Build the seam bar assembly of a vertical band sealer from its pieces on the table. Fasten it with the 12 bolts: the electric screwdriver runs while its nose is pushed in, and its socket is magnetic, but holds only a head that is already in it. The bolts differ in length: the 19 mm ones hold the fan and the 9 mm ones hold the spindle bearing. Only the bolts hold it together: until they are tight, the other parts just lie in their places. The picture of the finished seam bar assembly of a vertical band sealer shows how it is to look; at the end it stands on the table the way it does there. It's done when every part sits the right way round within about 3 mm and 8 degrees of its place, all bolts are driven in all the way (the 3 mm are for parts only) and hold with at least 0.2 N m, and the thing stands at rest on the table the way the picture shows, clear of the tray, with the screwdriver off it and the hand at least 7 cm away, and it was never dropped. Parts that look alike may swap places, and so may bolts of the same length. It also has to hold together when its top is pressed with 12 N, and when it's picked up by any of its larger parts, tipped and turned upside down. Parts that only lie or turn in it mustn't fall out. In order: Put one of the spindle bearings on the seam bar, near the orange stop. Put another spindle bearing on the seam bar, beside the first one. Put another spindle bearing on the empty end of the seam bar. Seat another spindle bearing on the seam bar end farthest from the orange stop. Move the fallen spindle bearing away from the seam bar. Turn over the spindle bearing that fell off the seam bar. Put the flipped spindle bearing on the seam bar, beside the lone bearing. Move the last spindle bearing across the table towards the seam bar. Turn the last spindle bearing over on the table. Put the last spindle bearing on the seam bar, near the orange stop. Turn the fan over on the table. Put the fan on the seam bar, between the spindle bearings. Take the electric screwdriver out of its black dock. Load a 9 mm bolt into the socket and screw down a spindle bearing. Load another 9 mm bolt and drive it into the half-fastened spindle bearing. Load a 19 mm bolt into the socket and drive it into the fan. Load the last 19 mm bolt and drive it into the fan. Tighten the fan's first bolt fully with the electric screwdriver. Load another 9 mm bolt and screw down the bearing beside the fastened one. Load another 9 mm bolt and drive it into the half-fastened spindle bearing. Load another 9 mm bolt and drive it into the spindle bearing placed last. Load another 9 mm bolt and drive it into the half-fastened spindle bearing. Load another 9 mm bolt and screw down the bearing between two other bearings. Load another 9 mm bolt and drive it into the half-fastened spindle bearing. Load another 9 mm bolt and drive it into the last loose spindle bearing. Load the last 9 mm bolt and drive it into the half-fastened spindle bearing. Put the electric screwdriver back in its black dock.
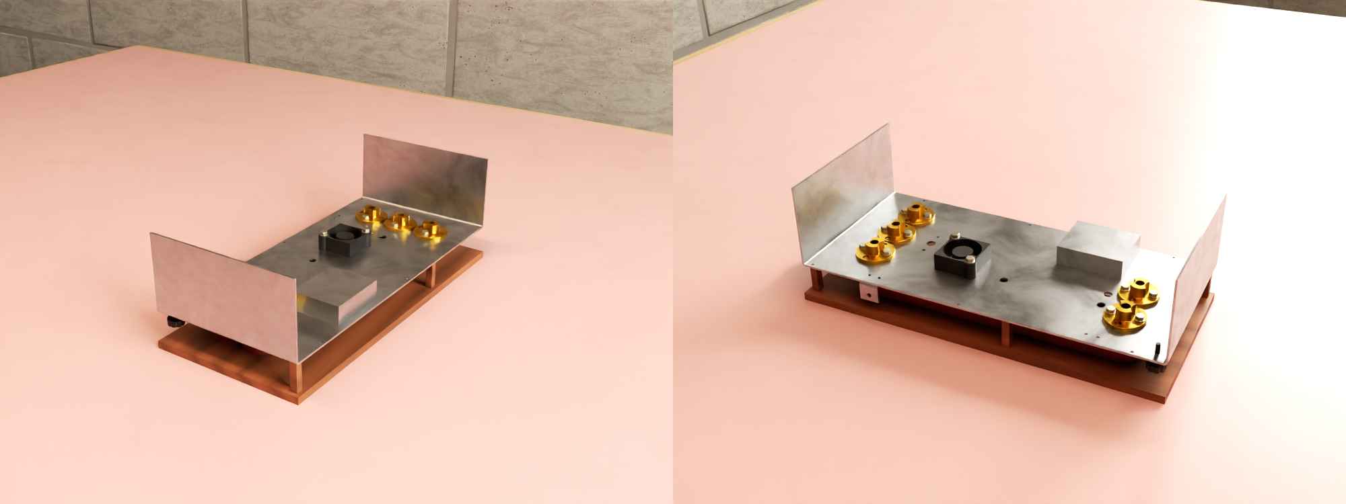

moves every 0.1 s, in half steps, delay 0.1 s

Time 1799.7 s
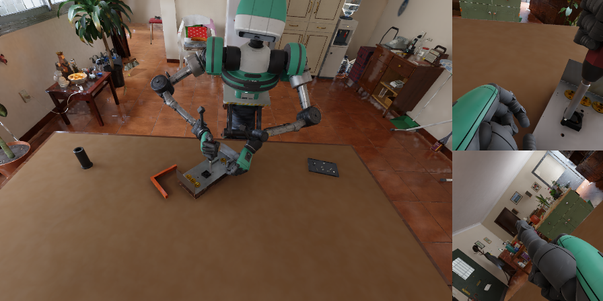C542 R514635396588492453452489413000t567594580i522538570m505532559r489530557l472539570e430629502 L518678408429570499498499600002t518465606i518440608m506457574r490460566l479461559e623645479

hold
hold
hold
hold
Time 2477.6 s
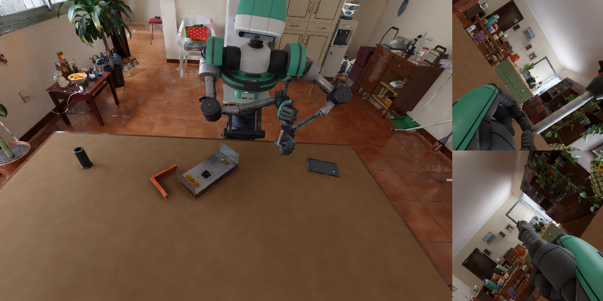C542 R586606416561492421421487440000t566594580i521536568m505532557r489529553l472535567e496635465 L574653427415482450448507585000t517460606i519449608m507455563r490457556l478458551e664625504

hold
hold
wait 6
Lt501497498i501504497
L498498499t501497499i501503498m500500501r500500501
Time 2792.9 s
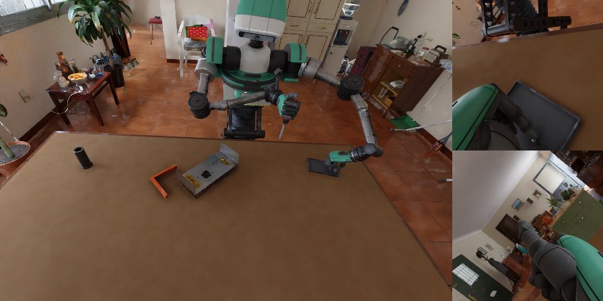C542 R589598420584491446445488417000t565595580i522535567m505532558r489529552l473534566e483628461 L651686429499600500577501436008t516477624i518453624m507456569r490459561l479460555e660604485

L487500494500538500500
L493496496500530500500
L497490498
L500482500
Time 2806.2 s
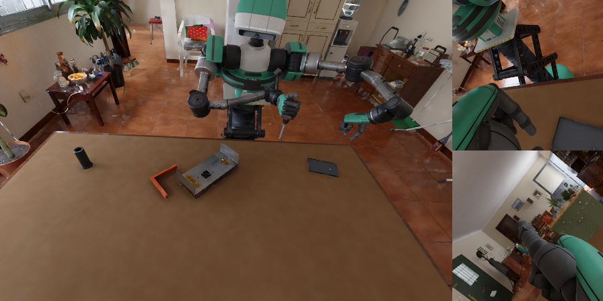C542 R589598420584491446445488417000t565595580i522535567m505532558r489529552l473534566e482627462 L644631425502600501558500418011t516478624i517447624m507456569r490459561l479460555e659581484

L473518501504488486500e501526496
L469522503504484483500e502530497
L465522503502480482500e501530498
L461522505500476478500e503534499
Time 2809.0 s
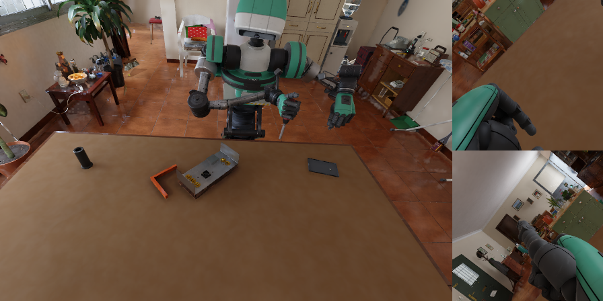C542 R589598420584491446445488417000t565595580i522535567m505532558r489529552l473534566e482627462 L624622427500600500516500599011t516478624i517447624m507456569r490459561l479460555e667621509

hold
L500500500500500500500
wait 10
Lt500504501i499492502
Lt500511502i498477504m500500501r500500501
Lt500523501i498467503m500500502r500500502l500500502
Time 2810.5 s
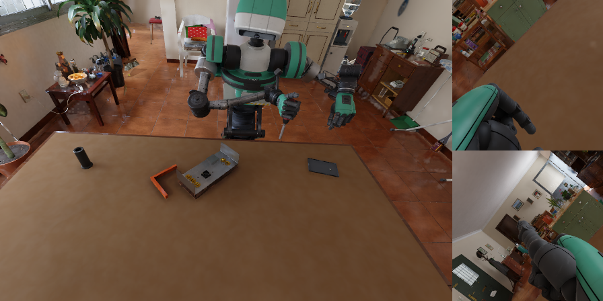C542 R589598420584491446445488417000t565595580i522535567m505532558r489529552l473534566e482627462 L624622427499600500515500599013t515478624i517445625m507456569r490459561l479460555e667621509

Lt500526499i499466499r500502503l501501502
Lt500519498i500472496m500500502r500502503l501501503
Lt500511498i501481496m500500503r500500502
Lt500507498r500500502l500500502
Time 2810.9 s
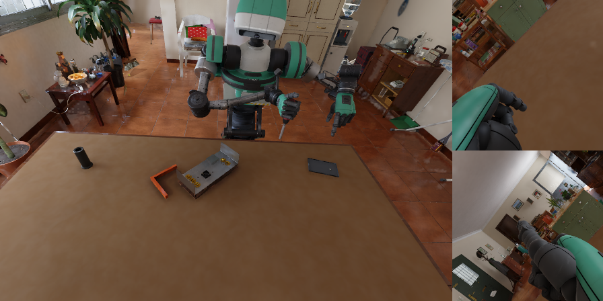C542 R589598420584491446445488417000t565595580i522535567m505532558r489529552l473534566e482627462 L624622427499600500515500599064t515507624i515400625m507456572r490460564l479461558e667621509

Lt500504499
Lr500500501
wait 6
L503504502498494499500t500491501i500503501e498510503
L514520504496482502500t500486502i500509502
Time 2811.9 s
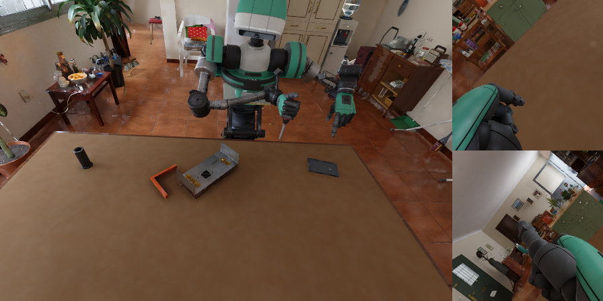C542 R589598420584491446445488417000t565595580i522535567m505532558r489529552l473534566e482627462 L624622427499600500515500599072t515512623i516395624m507456574r490460566l479461560e667621509

L522536507497468505500t500486499i500511501
L527546506497462505500t500488494i500512499
L527546506495460504500t500488486i500511492
L527548506495460504500t501489485i500512485
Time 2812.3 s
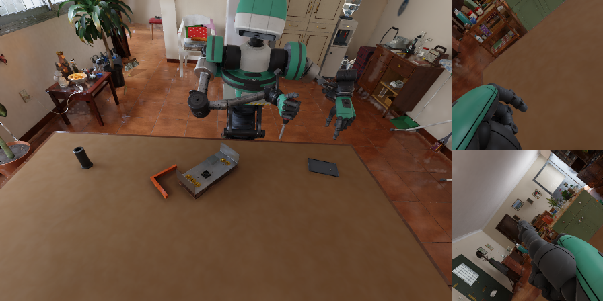C542 R589598420584491446445488417000t565595580i522535567m505532558r489529552l473534566e482628462 L628628428497600498497502600048t515495622i516408625m507456574r490460566l479461560e666626514

L526546508495460504500t501491489i501511485
L527548506497460505500t501489495i501510491
L527548506497460505500t501486498i501510497
L526548505497460505500i501510499
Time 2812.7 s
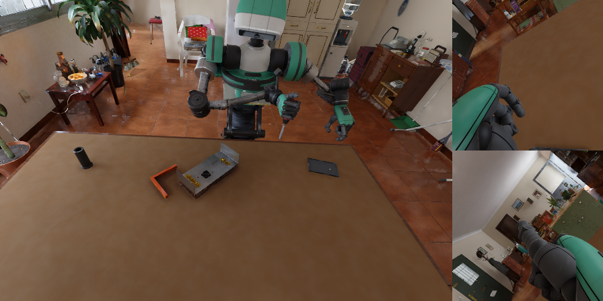C542 R589598420584491446445488417000t565595580i522535567m505532558r489529552l473534566e482627462 L633638429495600493469505595026t517481607i516424609m507456574r490460566l479461560e664632521

L523548505495460504500i501512500
L523548505495460504500i500505500
L523548505495460504500t500498500i501505500
L524548507495460504500t499500500
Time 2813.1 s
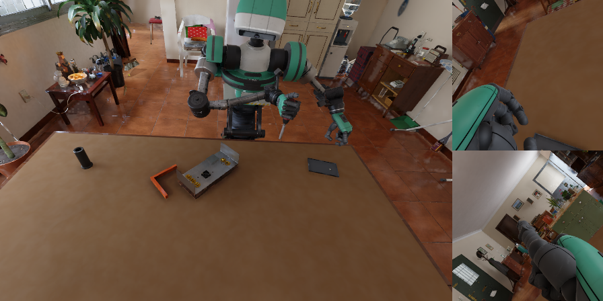C542 R589598420584491446445488417000t565595580i522535567m505532558r489529552l473534566e482628462 L638647429493599488444506583008t518470607i518437608m507456574r490460566l479461560e660638526

L526548505495460504500t500499498i502509497m500500499r500500498l500500499
L524548507497460505500t501491495i502514493m500500497r500500497l500500497
L523548505497460505500t502486492i503515491r500500497l501500497
L523548505497460505500t500503502i499494503m499500500r500500499l501500500
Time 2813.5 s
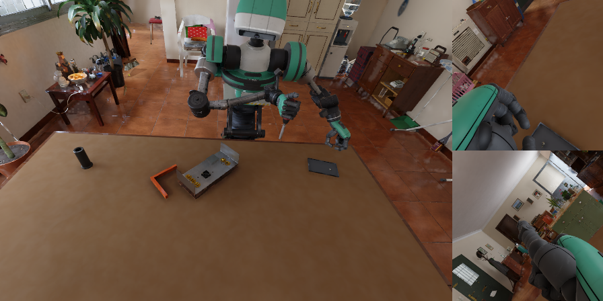C542 R589598420584491446445488417000t565595580i522535567m505532558r489529552l473534566e482628462 L643657430494598483423506563000t517466604i519446605m507456572r490460564l479461558e656643529

L523548505495460504500t499503503m499500502r500500502l500500502
L521548504495460504500e478518500
L521550504497460505500t500500501m500500502r500500502
L522548507497460505500l500500501
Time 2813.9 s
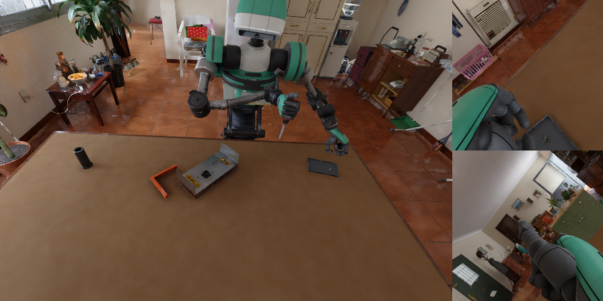C542 R589598420584491446445488417000t565595580i522535567m505532558r489529552l473534566e482627462 L648667431495598479408504539002t517465605i518441607m506456573r490460565l479461559e651647530

L522548507497462505500t500501501
L518546505496466502500
L515546503496472502500
L508546503499484502500
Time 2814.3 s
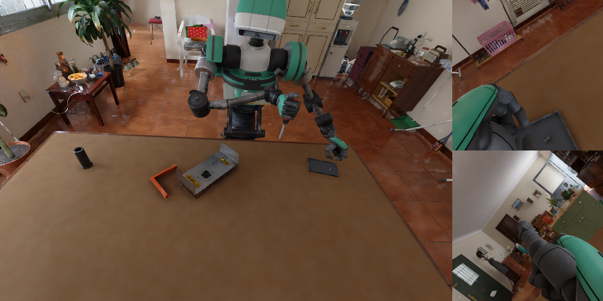C542 R589598420584491446445488417000t565595580i522535567m505532558r489529552l473534566e482627462 L652677432498597476401502514003t517466606i518440608m506456574r490460566l479461560e646652529

L502540501500494500500
L500522500
L500506500
hold
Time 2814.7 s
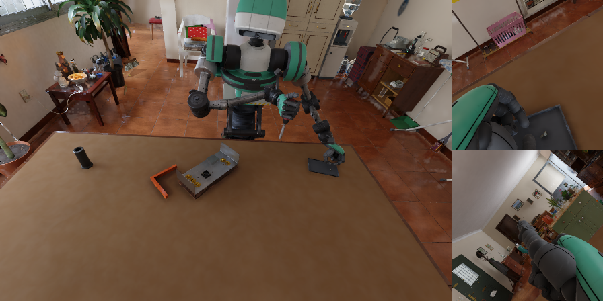C542 R589598420584491446445488417000t565595580i522535567m505532558r489529552l473534566e482627462 L653685432500597475400501507003t517466607i518440608m506456574r490460566l479461560e643654529

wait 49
L500500500
L499510497499500502500
L499520494499500504500e501500498
L497522493
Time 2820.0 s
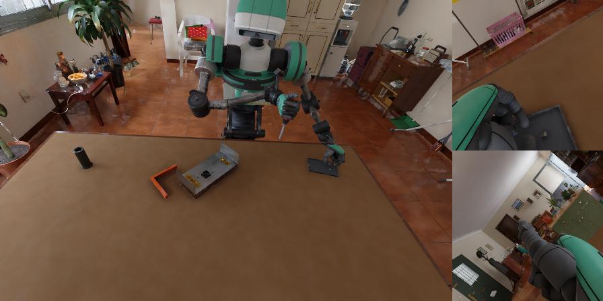C542 R589598420584491446445488417000t565595580i522535567m505532558r489529552l473534566e482627462 L653685432499597475400501507003t517466607i518440608m506456574r490460566l479461560e643654529

L497516491501500503500
L497514491499500504500
L498510492
L499508494
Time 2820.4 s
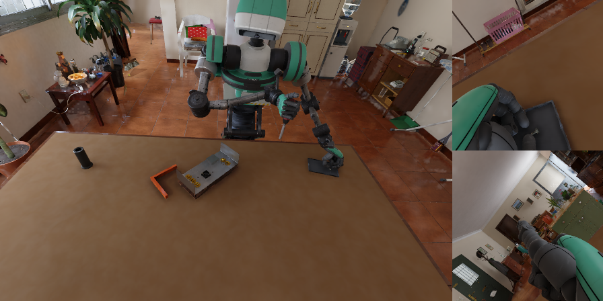C542 R589598420584491446445488417000t565595580i522535567m505532558r489529552l473535566e482627462 L653689430497597475400498507003t517466607i518440608m506456574r490460566l479461560e642654528

L499506497
L501504498
L500504500
hold
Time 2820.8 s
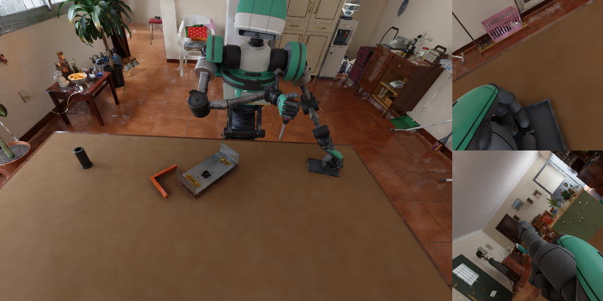C542 R589598420584491446445488417000t565595580i522535567m505532558r489529552l473534566e482627462 L653691429496597475400498507003t517466607i518440608m506456574r490460566l479461560e642655528

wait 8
L500502500
Li499500501
L502504501
L502506501
hold
Lt500499500i500501501
Lt500496500i500505500
hold
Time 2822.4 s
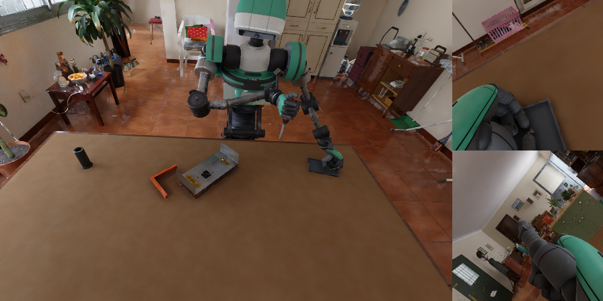C542 R589598420584491446445488417000t565595580i522535567m505532558r489529552l473534566e482627462 L653691429496597474400498507002t517466606i518441608m506456574r490460566l479461560e642655528

Lt500497500i501505500
Li501504501
Lt500499501
Lt500498501
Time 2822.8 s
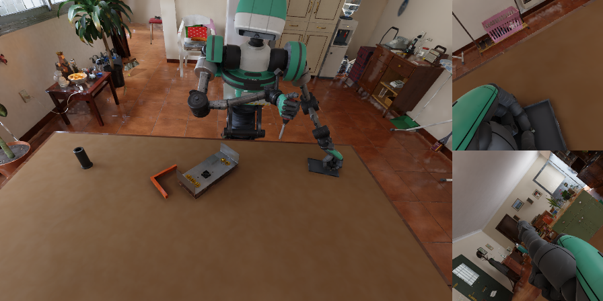C542 R589598420584491446445488417000t565595580i522535567m505532558r489529552l473534566e482627462 L653691429496597474400498507000t518462606i519447607m506456574r490460566l479461560e642655528

Lt500501500i499500500
Lt500500499i500501499m500500497r500499498l500499498
Lt500498499i500503499r500500497l500500497
Lt500498500m500500497r500500497
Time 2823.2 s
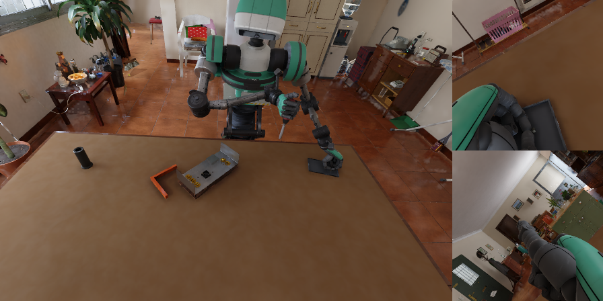C542 R589598420584491446445488417000t565595580i522535567m505532558r489529552l473534566e482627462 L653691429496597474400498507000t518462606i519448607m506456573r490460565l479461559e642655528

L498502499i500502500m500500497r500500497l500500498
L500498500t500499500r500499498
L500494500m500500499
L500488500
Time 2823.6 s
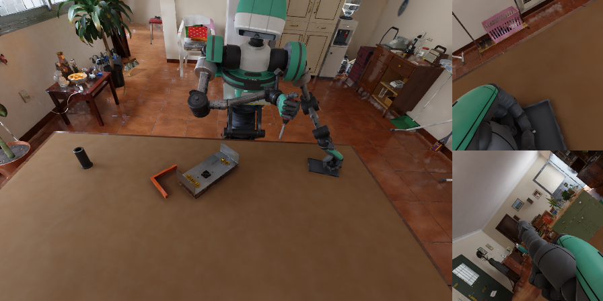C542 R589598420584491446445488417000t565595580i522535567m505532558r489529552l473534566e482627462 L653691429496597474400498507000t518462606i519448608m506456570r490460562l479461556e642655528

L498482499i500501499m500500501r500500501
L497480501l500500501
L499484502
Lm500500501r500500501
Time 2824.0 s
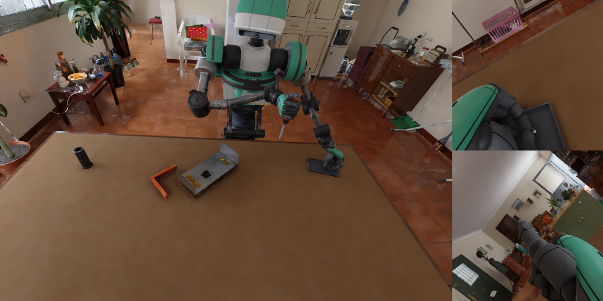C542 R589598420584491446445488417000t565595580i522535567m505532558r489529552l473534566e482627462 L653688429496597474400498507000t518462606i519449608m506456570r490459562l479461556e642654527

hold
hold
hold
hold
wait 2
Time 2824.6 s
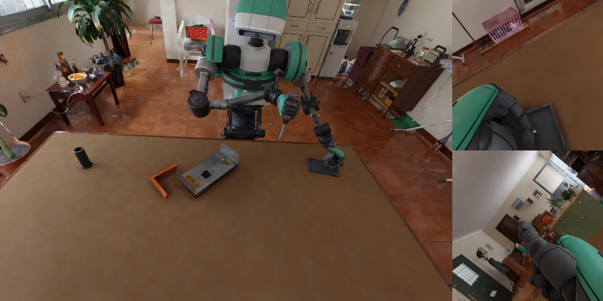C542 R589598420584491446445488417000t565595580i522535567m505532558r489529552l473534566e482627462 L653688429496597475400498507000t518462606i519449608m506456571r490459563l478461557e642654527

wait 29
L499498502
R500498500500502500500 L492486502495502504500
R498498499 L482470502490506508500
R498498499500504500500 L466464504481510511500
L453466505473514516500e497500548
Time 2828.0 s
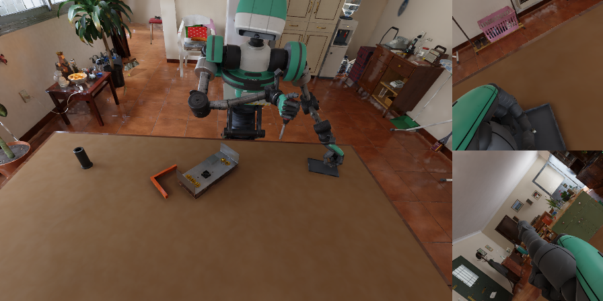C542 R589598420583490445444488418000t565595580i522535567m505532558r489529552l473534566e483627462 L651685429493596472400495509000t518462606i519449608m506456571r490459563l478461557e642654529

R500498500502504501500 L446472505469518518500
R500498500502506501500i500501496 L446472502467518517500
R498498499 L446472502467518517500
R498498499499504502500 L446472502468518519500
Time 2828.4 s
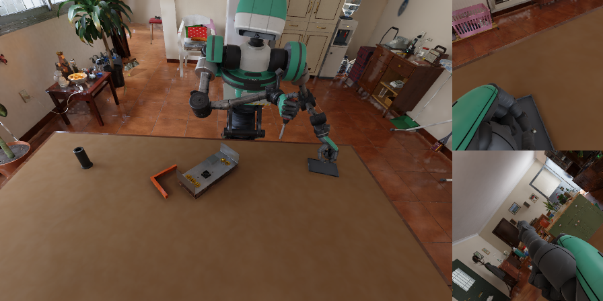C542 R589598419581490442442488420000t565595580i522535567m505532558r489529552l473535566e484628462 L639678429478585453403487523000t518462606i519449608m506456571r490459563l478461557e640655539

R498498499499504502500 L443472503468518519500
R500500500500504500500 L443472503466518518500e483492554
R498500499502504501500 L441474502466518518500
R497498501502504501500 L442474500466518518500
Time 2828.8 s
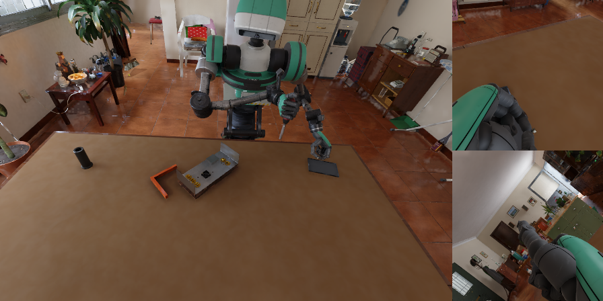C542 R588598419580490440439488421000t565595580i522535567m505532557r489529552l473535566e485628462 L627672429461569439409482538000t518462606i519449608m506456571r490459563l478461557e636654549

R498496499500506500500 L441478499468518519500
L441480499468518519500
R500500500500504500500 L441484499468518519500
R498498499502504501500 L439484498466518518500
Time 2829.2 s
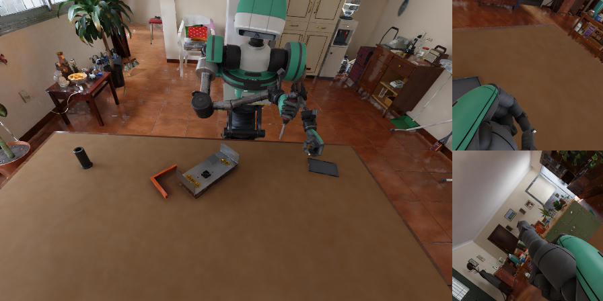C542 R588598419578490438437488423000t565595580i522535567m505532557r489529552l473535566e487628462 L615667428445548432417481553000t518462606i519449608m506456571r490459563l478461557e632653557

R498498499502504501500 L436486498467518517500
R498498499502504501500 L436486498467518517500
R497500501499504502500 L436488498468518519500
R500498500499504502500 L436488498468518519500
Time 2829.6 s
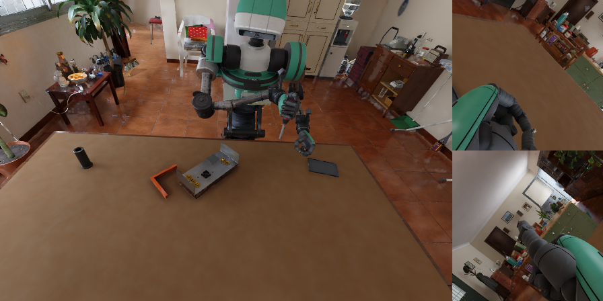C542 R587598418576491436435488425000t565595580i522535567m505532557r489529552l473535566e488628462 L601663428432525431427486567000t518462606i519449608m506456571r490459563l478461557e628653561

R500498500500504500500 L436488498466520518500
R500498500502504501500 L435488497467520517500
R498498499502506501500 L436488498469518518500
R498498499 L436488498468518519500
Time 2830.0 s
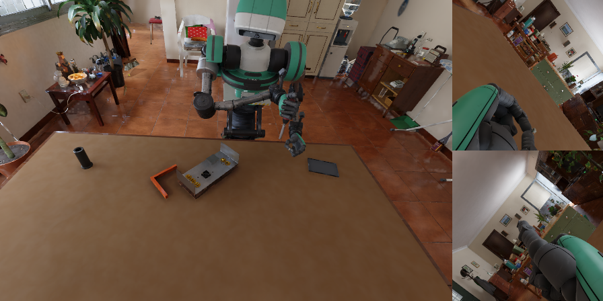C542 R587598418574490434433488427000t565595580i522535567m505532558r489529552l473535566e489629462 L590660427423504436436493577000t518462606i519449608m506456571r490459563l478461557e628654559

R498498499500504500500 L436488498468518519500
R498500499500504500500 L437488497470518516500
R498508499 L456490497479512510500e492516468
R499518502
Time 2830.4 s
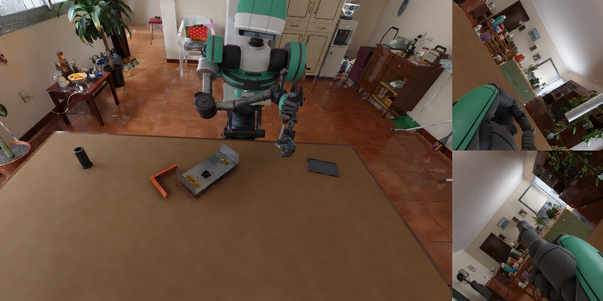C542 R587598418572490431431488429000t565595580i522535567m505532558r489529552l473535566e490629462 L575657427417479449447504585000t518461606i519449608m506456571r490459563l478461557e628658551

R499524502e496504502 L497498501
R499524502
R500520500 L500500500
R500516500
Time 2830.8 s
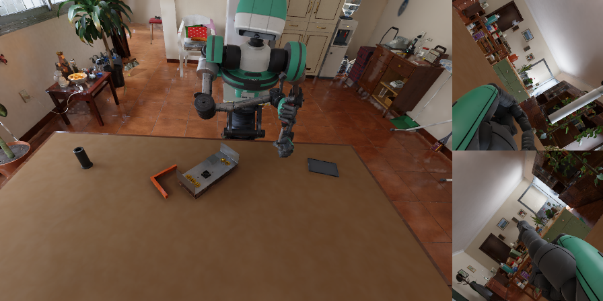C542 R587603418572490431431488429000t565595580i522535567m505532558r489529552l473535566e489630462 L574656427416477450448506585000t518461606i519449608m506456571r490459563l478461557e627659549

R500510500i500501496
R500506500
R500502500
hold
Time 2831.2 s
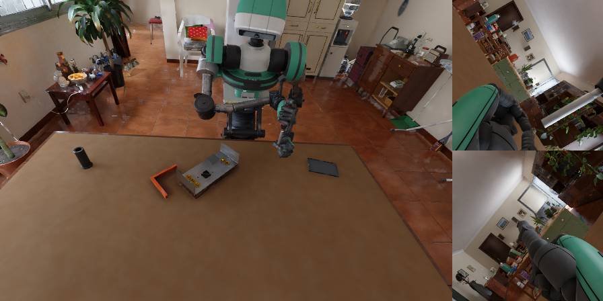C542 R587605417572490431431488429000t565595580i522535567m505532557r489529552l473535566e489631463 L574656426416477450448506585000t518461606i519449608m506456571r490459563l478461557e627659549

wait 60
L500498500501500498500t500497498i500503498
L503494499502500494500t500495498i501505498m500500497r500500497l501499498
L503492499501498491500
L503492499m500500497l501499498
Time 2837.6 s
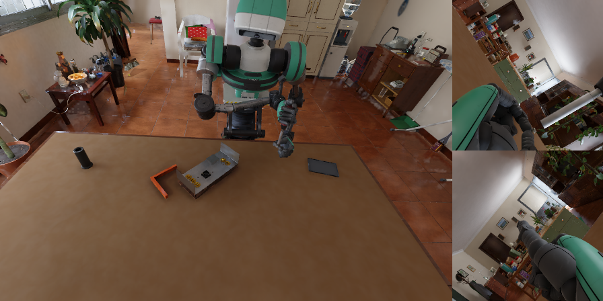C542 R587605417572490431431488429000t565595580i522535567m505532557r489529552l473535566e489631463 L574656426416479450448506585000t518461606i519449608m506456570r490459562l479460556e627659549

L500492500501500498500i501504497m500500497r500500497l500500498
L500492500t501495497m500500497l500500498
L500492500m500500497r500499497l500500498
L499494502m500499498l500499498
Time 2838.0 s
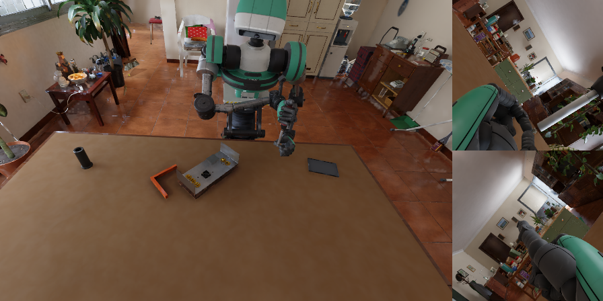C542 R587605417572490431431488429000t565595580i522535567m505532557r489529552l473535566e489631463 L575655426416481450448507585000t518461607i520449608m506456565r490459558l479460553e628658550

L499494502m500499498
L499494502r499499499
hold
L500498500r500499499
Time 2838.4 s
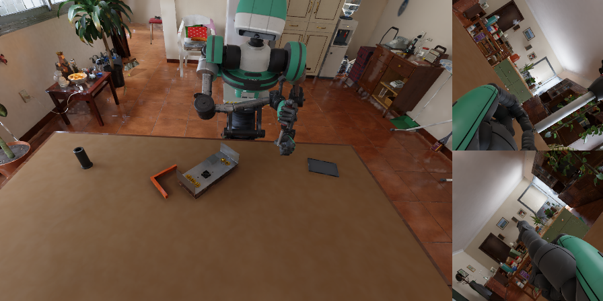C542 R587605417572490431431488429000t565595580i522535567m505532557r489529552l473535566e489631463 L574654426416481450448507585000t518461606i520449608m506455563r490458557l479459551e628658550

L498498499500496500500
L498498499500488500500
L498500499500486500500
hold
